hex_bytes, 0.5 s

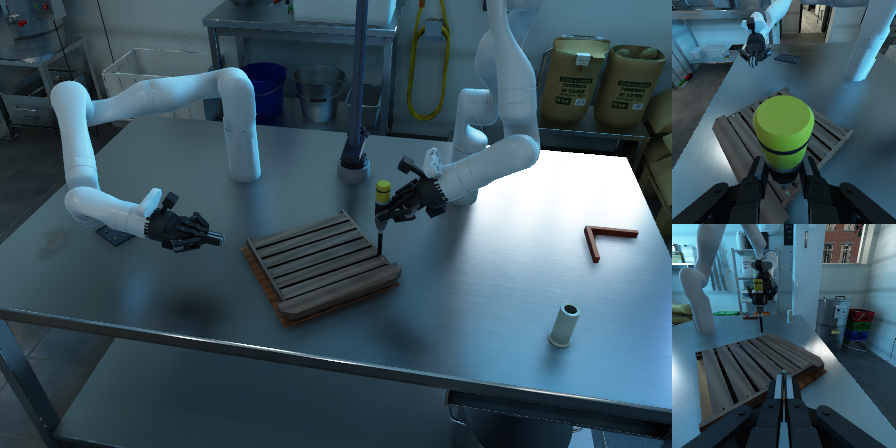R -285 787 964, 97 16 -19, -19 0 -98, 2. L 113 722 983, -79 59 18, 23 1 97, 31. Camera 914, 0 61 79, 100 0 0

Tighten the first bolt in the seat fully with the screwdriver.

800800800800800800FFF77683981F7F47FF813FED
